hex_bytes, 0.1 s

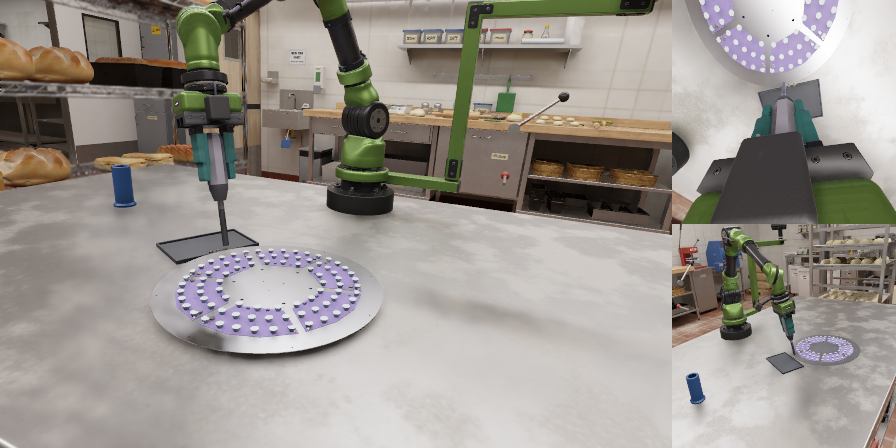R -187 127 639, 13 98 -15, -78 1 -62, 30. Camera 263, 2 30 95, 100 -5 0

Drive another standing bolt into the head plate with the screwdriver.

7EA801802800800800FE1
